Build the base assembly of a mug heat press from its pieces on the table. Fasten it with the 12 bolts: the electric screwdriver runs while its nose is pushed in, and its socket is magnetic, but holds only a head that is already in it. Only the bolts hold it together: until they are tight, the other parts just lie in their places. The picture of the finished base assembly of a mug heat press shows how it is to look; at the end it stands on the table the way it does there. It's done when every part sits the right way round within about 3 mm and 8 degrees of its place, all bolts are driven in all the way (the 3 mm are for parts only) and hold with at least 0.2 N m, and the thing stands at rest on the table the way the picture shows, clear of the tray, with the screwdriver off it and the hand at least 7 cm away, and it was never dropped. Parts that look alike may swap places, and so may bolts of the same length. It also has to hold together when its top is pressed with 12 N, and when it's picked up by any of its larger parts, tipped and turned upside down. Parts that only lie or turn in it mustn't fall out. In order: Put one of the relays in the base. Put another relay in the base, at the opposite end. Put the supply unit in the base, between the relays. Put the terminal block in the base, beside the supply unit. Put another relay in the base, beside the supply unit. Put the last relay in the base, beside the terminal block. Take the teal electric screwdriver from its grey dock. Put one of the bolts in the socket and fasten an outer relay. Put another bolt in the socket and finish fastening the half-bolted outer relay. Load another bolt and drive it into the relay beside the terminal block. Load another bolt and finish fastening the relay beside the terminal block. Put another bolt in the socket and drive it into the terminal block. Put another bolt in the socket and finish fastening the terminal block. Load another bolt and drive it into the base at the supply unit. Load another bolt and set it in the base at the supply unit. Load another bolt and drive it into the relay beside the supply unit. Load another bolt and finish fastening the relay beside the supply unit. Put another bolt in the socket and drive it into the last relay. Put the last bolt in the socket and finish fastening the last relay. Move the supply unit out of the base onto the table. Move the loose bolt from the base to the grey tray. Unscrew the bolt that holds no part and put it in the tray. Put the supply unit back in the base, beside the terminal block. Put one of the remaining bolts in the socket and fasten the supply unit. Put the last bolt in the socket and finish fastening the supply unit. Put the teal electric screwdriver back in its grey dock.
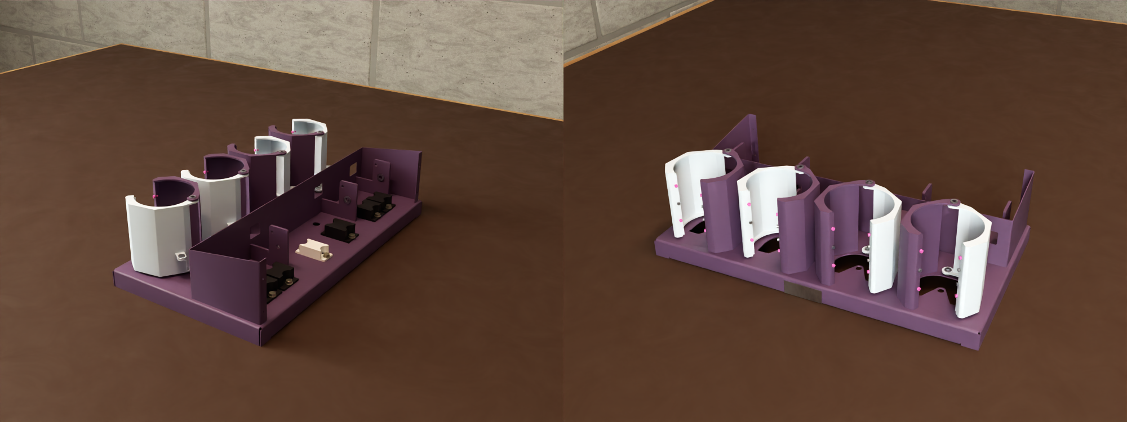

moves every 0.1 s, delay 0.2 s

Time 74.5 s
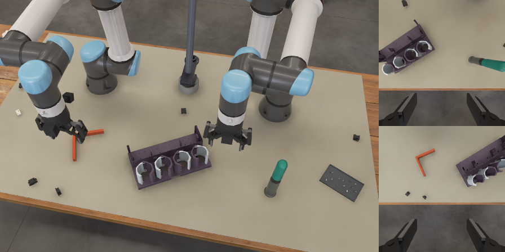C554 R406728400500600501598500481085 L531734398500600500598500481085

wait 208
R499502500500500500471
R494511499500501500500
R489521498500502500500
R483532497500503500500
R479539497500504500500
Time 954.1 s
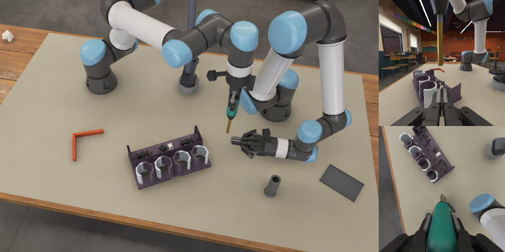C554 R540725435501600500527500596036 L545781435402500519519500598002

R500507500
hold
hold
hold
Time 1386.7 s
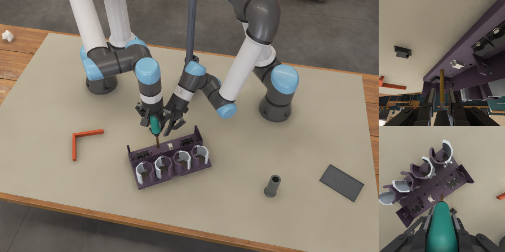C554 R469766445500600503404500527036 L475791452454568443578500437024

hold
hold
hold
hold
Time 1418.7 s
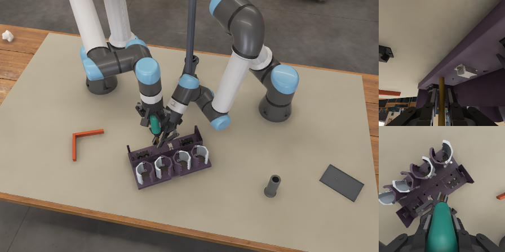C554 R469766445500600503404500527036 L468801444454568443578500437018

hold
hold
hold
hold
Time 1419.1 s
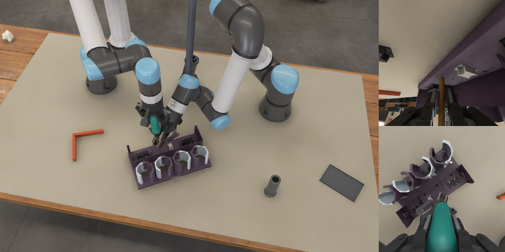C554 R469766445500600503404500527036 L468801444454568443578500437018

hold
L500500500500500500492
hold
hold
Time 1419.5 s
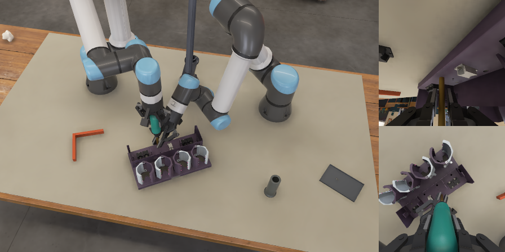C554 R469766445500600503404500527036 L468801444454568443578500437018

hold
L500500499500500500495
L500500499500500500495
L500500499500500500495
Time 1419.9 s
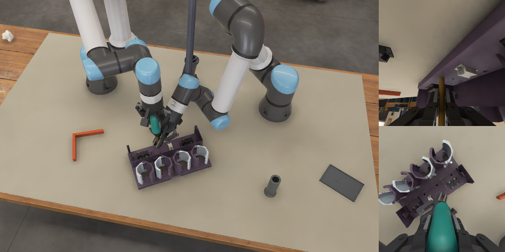C554 R469766445500600503404500527036 L468801444454568443578500437010

hold
hold
hold
hold
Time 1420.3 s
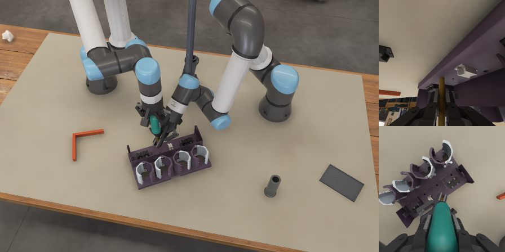C554 R469766445500600503404500527036 L468801444454568443578500437009

hold
hold
hold
hold
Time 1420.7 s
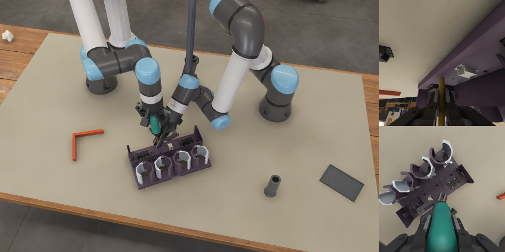C554 R469766445500600503404500527036 L468801444454568443578500437009

hold
hold
L500500499500499500500
L500500500500498500500
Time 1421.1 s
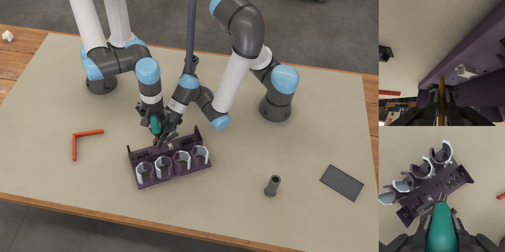C554 R469766445500600503404500527036 L468801444454568443578500437009

L500500500500496500500
L500500500500495500500
L500500500500495500500
L500500500500496500500
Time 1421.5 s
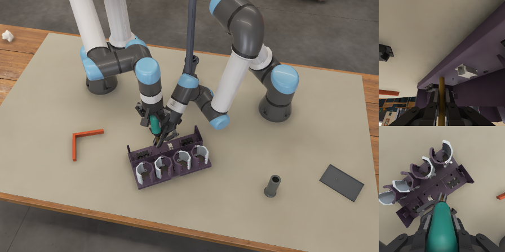C554 R469766445500600503404500527036 L468801444456568442580500440009

L500500500500496500500
L500500500500495500500
L500500500500495500500
L500500500500496500500
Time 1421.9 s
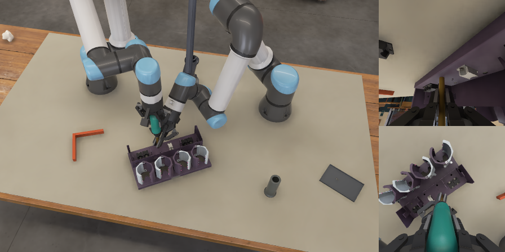C554 R469766445500600503404500527036 L468801444460568439584500445009

L500500500500496500500
L500500500500495500500
L501500500500495500500
L501500500500496500500
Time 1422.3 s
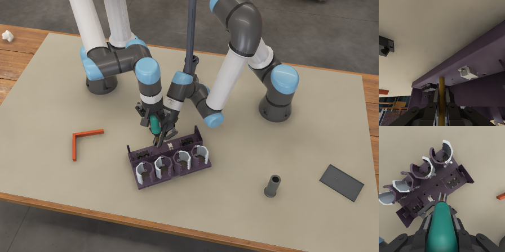C554 R469766445500600503404500527036 L468801444464568436587500451009

L501500500500495500500
L500500500500495500500
L500500500500495499500
L500500500500496500500
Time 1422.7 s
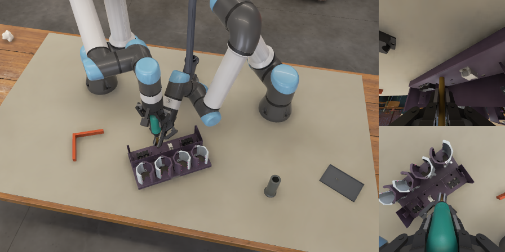C554 R469766445500600503404500527036 L468801444469568434590500457009

L501500500500496500500
L501500500500495500500
L501500500500495500500
L500500500500495500500
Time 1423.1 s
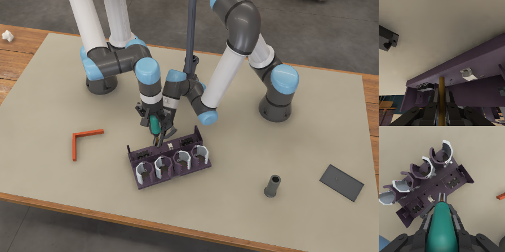C554 R469766445500600503404500527036 L469801444473568432593500463009

L500500500500495500500
L500500500500496500500
L500500500500496500500
L500500500500495500500
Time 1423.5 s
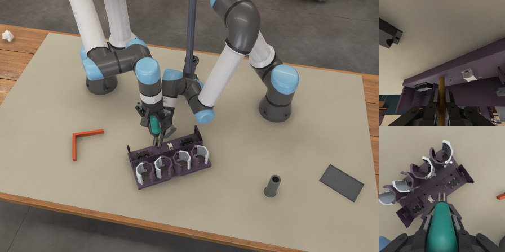C554 R469766445500600503404500527036 L469801444479568430596500471009

L500500500500495500500
L500500500500496500500
L500500500500497500500
L500500500500498500500
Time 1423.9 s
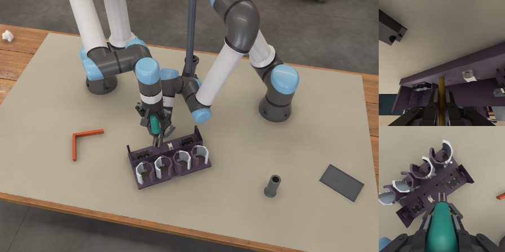C554 R469766445500600503404500527036 L469801444484568429597500478009

hold
hold
hold
hold
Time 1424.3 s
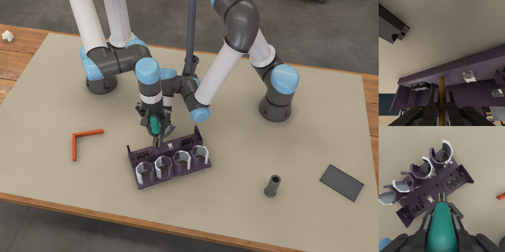C554 R469766445500600503404500527036 L469801444486568428598500481009

hold
hold
hold
hold
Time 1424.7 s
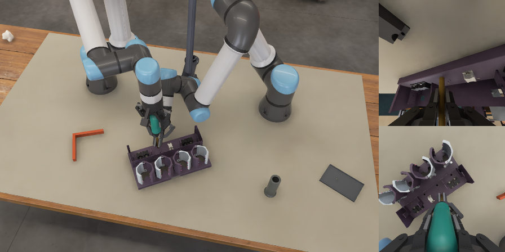C554 R469766445500600503404500527036 L469801444486568428598500481009

hold
hold
hold
hold
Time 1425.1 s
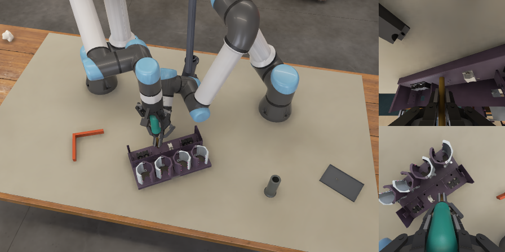C554 R469766445500600503404500527036 L469801444486568428598500481009

hold
hold
hold
hold
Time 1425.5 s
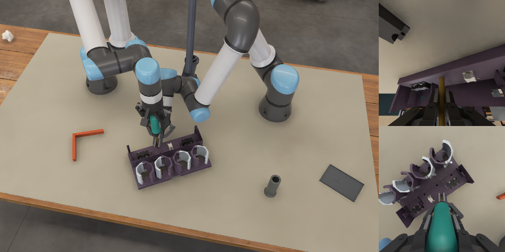C554 R469766445500600503404500527036 L469801444486568428598500481009

hold
hold
hold
hold
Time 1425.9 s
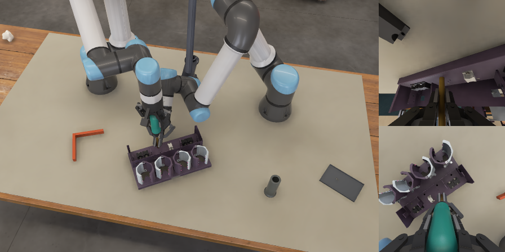C554 R469766445500600503404500527036 L469801444486568428598500481009

hold
hold
hold
hold
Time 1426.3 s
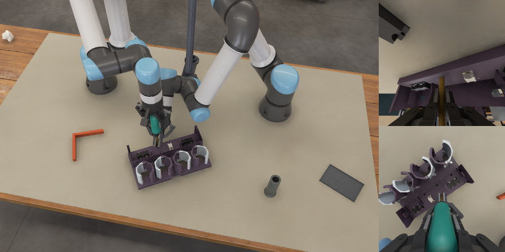C554 R469766445500600503404500527036 L469801444486568428598500481009

hold
hold
hold
hold
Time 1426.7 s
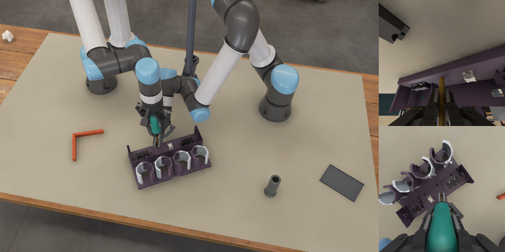C554 R469766445500600503404500527036 L469801444486568428598500481009

hold
L500500500500500500514
L500500500500500500508
hold
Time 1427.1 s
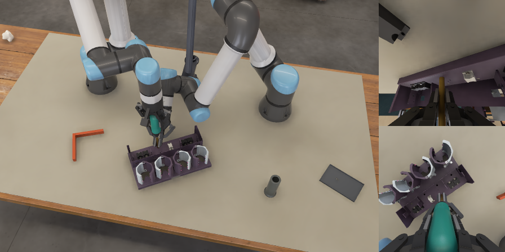C554 R469766445500600503404500527036 L469801444486568428598500481009

hold
hold
L500500500500502500500
L500500500500505500500
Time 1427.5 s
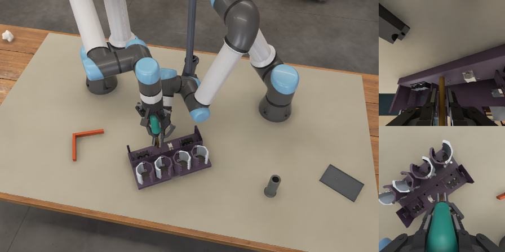C554 R469766445500600503404500527036 L469801444486568428598500481018

L500500500500509500500
L500500500500514500500
L500500500500517500500
L499500500500519500500
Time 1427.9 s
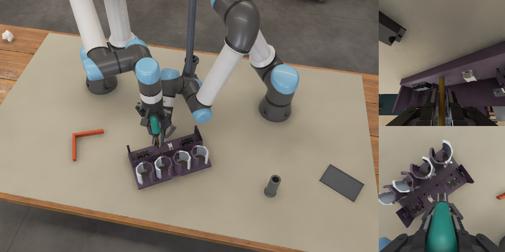C554 R469766445500600503404500527036 L469801444481568430596500473018

L499500500500518500500
L499500500500516501500
L499500500500513501500
L500500500500509500500
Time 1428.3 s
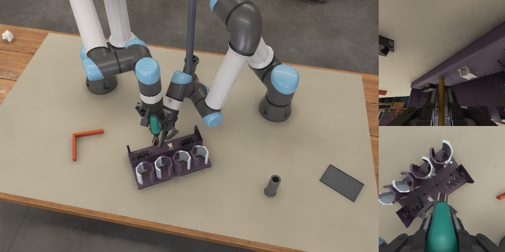C554 R469766445500600503404500527036 L469801444463568437586499449018

L500500500500505500500
L500500500
hold
hold
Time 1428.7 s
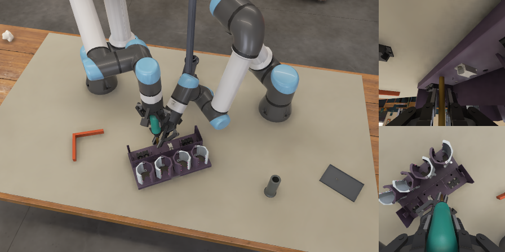C554 R469766445500600503404500527036 L468800444454568443578500437018

L500500500500500500492
hold
L500500500500500500495
L500500500500500500495
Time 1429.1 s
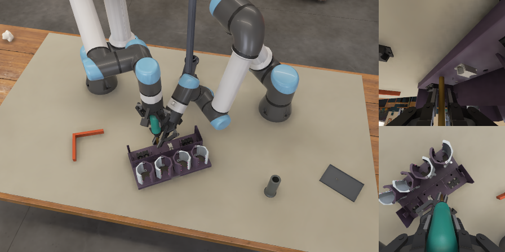C554 R469766445500600503404500527036 L468800444454568443578500437010

L500500500500500500495
hold
hold
hold
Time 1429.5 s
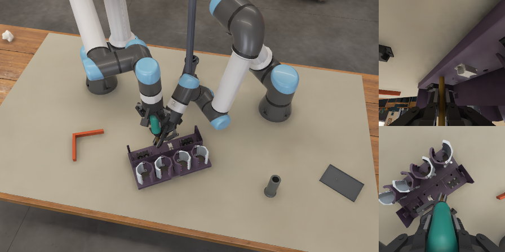C554 R469766445500600503404500527036 L468800444454568443578500437009

hold
hold
hold
hold
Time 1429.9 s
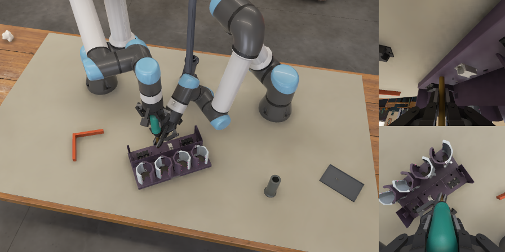C554 R469766445500600503404500527036 L468800444454568443578500437009

hold
hold
hold
L500500500500499500500
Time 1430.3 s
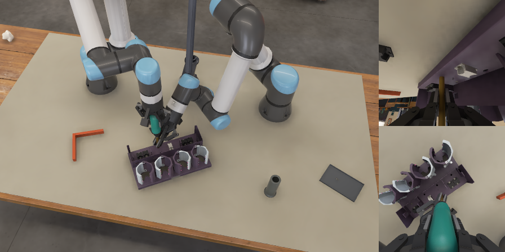C554 R469766445500600503404500527036 L468800444454568443578500437009

L500500499500498500500
L500500499500497500500
L500501500500497500500
L500501500500498500500
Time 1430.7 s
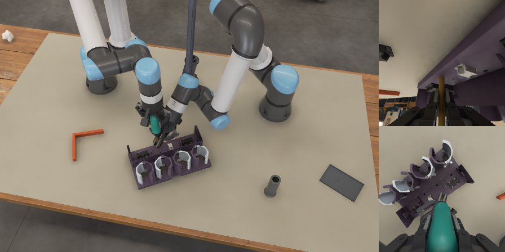C554 R469766445500600503404500527036 L468800444455568442579500438009

L500501500500498500500
L500501500500498500500
L500501500500498500500
L500501500501498500500
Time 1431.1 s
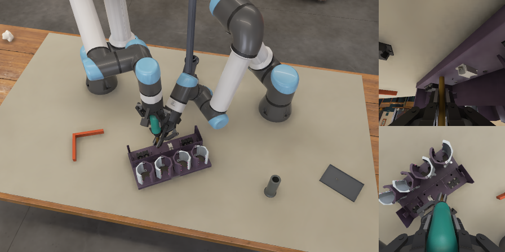C554 R469766445500600503404500527036 L468800444457568441581500441009

L500501499500497500500
L500501500500497500500
L500501500500498500500
L500501500500498500500
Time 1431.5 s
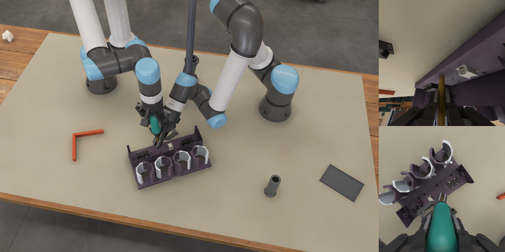C554 R469766445500600503404500527036 L468800444459568439583500444009

L500501500500498500500
L500501500500498500500
L500500500500498500500
L500500500500500500500
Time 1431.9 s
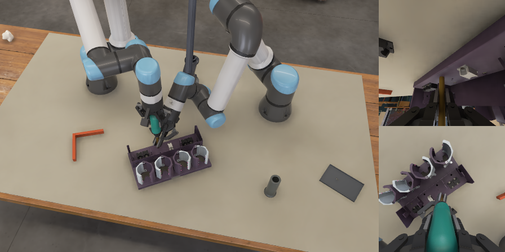C554 R469766445500600503404500527036 L468800444461568438585500447009

hold
L500500500500501500500
hold
hold
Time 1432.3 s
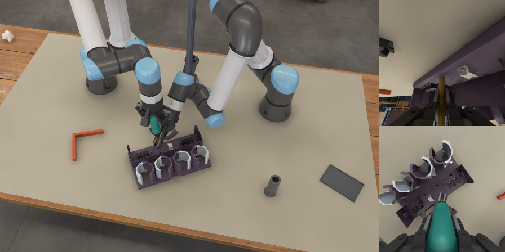C554 R469766445500600503404500527036 L468800444461568438585500447009

hold
hold
hold
hold
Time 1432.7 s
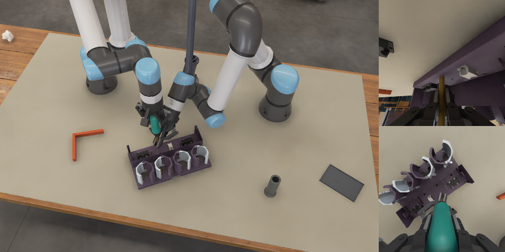C554 R469766445500600503404500527036 L468800444461568438585500447009

hold
hold
hold
hold
